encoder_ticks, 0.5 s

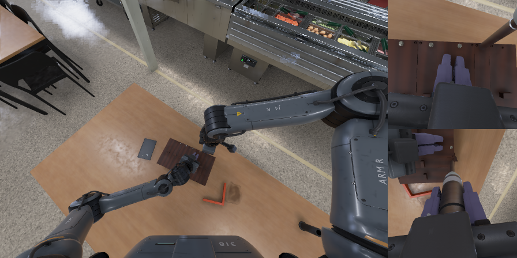R joints 99 19 -114 116 -68 -1 110, 370 -70 320, -1 -1 -100, 96 -26 -1, 34. L joints 13 31 -75 113 17 -57 34, 356 -9 174, 55 -33 -77, -52 -85 0, 8. Torso joints 592. Base. Head 0 68. Camera 217 0 940, 38 0 -93, 0 -100 0
3177,2269,753,3371,1273,2041,3303,34,2199,2402,1196,3334,2236,1394,2430,8,592,0,0,2048,2049,2821

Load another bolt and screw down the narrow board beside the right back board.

3179,2271,756,3376,1273,2037,3306,0,2199,2402,1196,3333,2235,1394,2431,9,591,0,0,2048,2049,2821
